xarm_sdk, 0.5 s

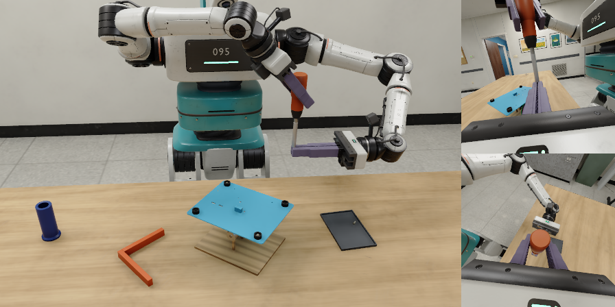R 408 182 1105, -17 62 -76, 97 25 0, 37. L 411 175 960, 0 -100 2, -100 0 0, 2. Base. Camera 1355 -82 1503, -86 8 -50, 9 100 0
right.set_servo_cartesian([407.6, 181.9, 1105.5, -179.6, -40.2, 104.5])
right.set_gripper_position(246)
left.set_servo_cartesian([410.7, 175.1, 960.4, -1.1, -89.0, 91.0])
left.set_gripper_position(13)
base.move(0.0, 0.0, 0.0)

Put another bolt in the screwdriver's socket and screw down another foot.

right.set_servo_cartesian([407.5, 181.6, 1106.3, -179.9, -40.3, 104.7])
right.set_gripper_position(184)
left.set_servo_cartesian([410.5, 174.9, 960.7, -2.9, -89.0, 92.8])
left.set_gripper_position(66)
